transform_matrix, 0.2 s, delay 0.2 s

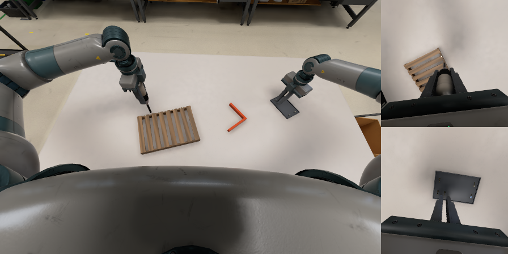R 602 -505 35, 0 1 -100, -88 -48 0, 11. L 502 227 181, 0 0 -100, 100 -3 0, 36. Base. Camera 117 1 708, 42 1 -91, 2 -100 0
right matrix: 0.482 -0.876 -0.004 0.602 -0.876 -0.482 0.014 -0.505 -0.014 -0.003 -1.000 0.035; gripper: 0.011
left matrix: 0.034 0.999 -0.004 0.502 0.999 -0.034 0.004 0.227 0.004 -0.005 -1.000 0.181; gripper: 0.036
base: 0.000 0.000 0.000

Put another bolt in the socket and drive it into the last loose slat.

right matrix: 0.482 -0.876 -0.005 0.604 -0.876 -0.482 0.006 -0.506 -0.008 0.001 -1.000 0.031; gripper: 0.008
left matrix: 0.033 0.999 -0.004 0.502 0.999 -0.033 0.003 0.227 0.003 -0.005 -1.000 0.182; gripper: 0.000
